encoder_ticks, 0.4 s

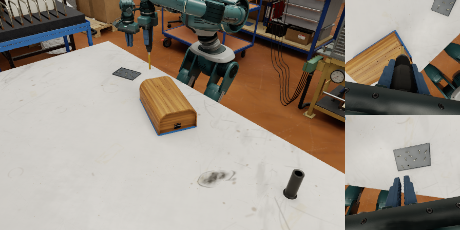R joints 122 47 -125 118 -76 71 40, 397 -201 960, 0 1 -100, 37 -93 -1, 8. L joints 107 20 -90 90 -74 96 5, 451 40 1069, 0 1 -100, -91 -41 0, 31. Torso joints 378. Base. Camera 1228 1044 1586, -55 -58 -60, -74 68 1
3433,2583,623,3390,1188,2859,2502,8,3270,2272,1023,3070,1210,3141,2104,31,378,0,0,2048

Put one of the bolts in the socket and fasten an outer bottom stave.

3433,2582,623,3390,1188,2859,2503,9,3270,2272,1024,3069,1211,3142,2104,0,378,-1,-9,2045
